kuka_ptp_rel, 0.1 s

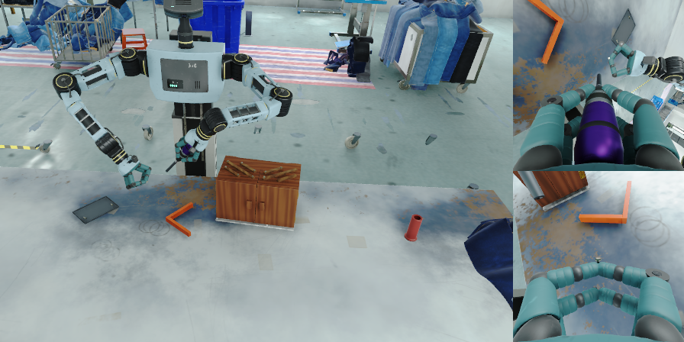R joints 68 61 -103 107 -78 27 -120, 442 -124 843, 18 65 -74, 87 -46 -19, 0, tips 19 -5 108, 19 5 108, -19 6 108, -19 -6 108. L joints 75 41 -78 97 -69 71 -49, 450 34 1000, -19 -59 -78, -8 -79 61, 8, tips 19 12 130, 19 -12 130, -19 -6 129, -19 4 129. Torso joints 728. Base. Camera 1777 289 1832, -83 2 -56, -1 100 5

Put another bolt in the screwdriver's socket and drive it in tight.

R: PTP_REL {A1 -1.73, A2 -0.48, A3 0.96, A4 0.05, A5 1.27, A6 -1.54, A7 -5.13}
L: PTP_REL {A1 -0.72, A2 -0.81, A3 -0.49, A4 -0.36, A5 -0.69, A6 -1.01, A7 -0.05}
L: GRIP(0.0)
